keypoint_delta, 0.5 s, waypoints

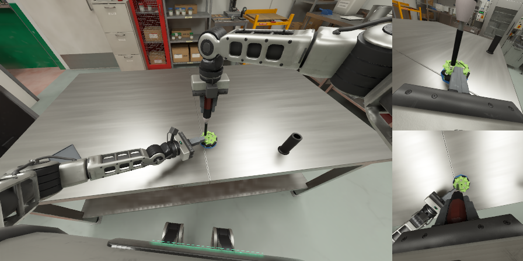R 42 319 373, 0 100 0, 99 0 11, 30. L 25 474 345, 85 21 49, 50 0 -86, 0. Base. Head 5 50. Camera 519, 0 77 64, 100 0 0

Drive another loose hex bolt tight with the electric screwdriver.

R499504501510501501489501499 L500500500502500496498500504
